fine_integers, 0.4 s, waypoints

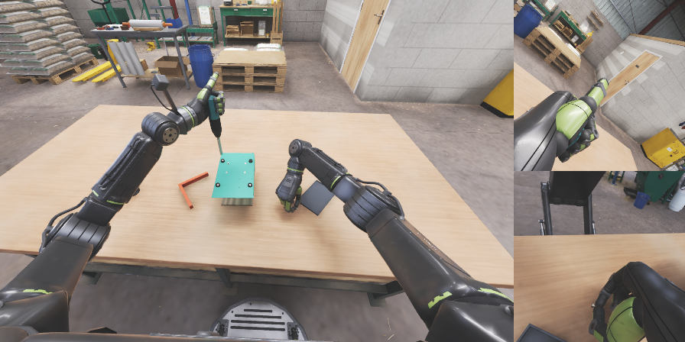R 459 -125 782, -22 -26 -94, -76 65 0, 0, tips 18 39 106, 19 52 108, 7 44 66, -10 42 59, -22 41 53. L 623 93 1123, 30 -95 -7, -95 -30 -1, 0, tips 65 -96 79, 23 -33 66, 5 -32 69, -11 -30 69, -29 -45 78. Base. Head 2 47. Camera 104 4 1368, 68 2 -73, 3 -100 0
45902,-12537,78225,11784,-25623,2120,0,1797,3876,10615,1912,5157,10784,651,4383,6604,-975,4153,5872,-2169,4061,5345,62317,9299,112291,14876,-10968,14014,0,6490,-9580,7945,2255,-3328,6639,529,-3165,6910,-1080,-3030,6872,-2852,-4544,7796,0,0,0,343,8190

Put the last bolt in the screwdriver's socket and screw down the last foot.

45910,-12546,78379,11775,-25625,2093,0,1847,4086,10510,2020,4793,10518,652,4393,6714,-975,4153,5972,-2145,4059,5354,62293,9311,112391,14938,-11028,13969,0,6474,-9595,7939,2237,-3665,6094,526,-3618,6161,-1098,-3286,6250,-2858,-4504,7608,-1,11,-2,350,8202
